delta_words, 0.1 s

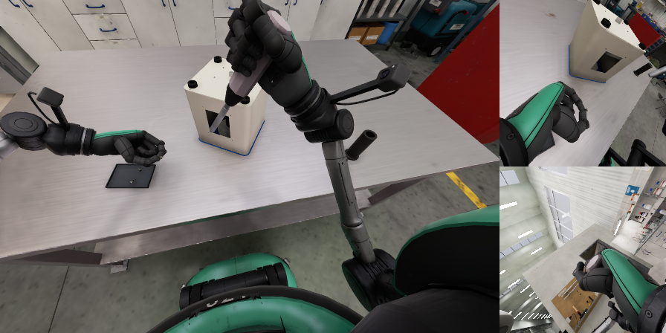R -21 62 214, -76 -46 -46, -28 -41 87, 0, tips 36 65 102, 20 36 71, 6 35 71, -9 30 69, -21 28 67. L -207 361 237, 78 49 -39, -25 -32 -91, 0, tips 18 -41 106, 19 -53 107, 7 -45 63, -10 -43 56, -22 -42 51. Base. Camera 443, 4 84 53, 100 -5 0

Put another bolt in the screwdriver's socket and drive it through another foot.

R up 1 tipaway 0t497509494i501506482m499507482r498508477l498512477 L right 10 up 1 away 7 tipnear 2 cw 5 tipright 3t501497498i501504498m500500500r500500500l501500500
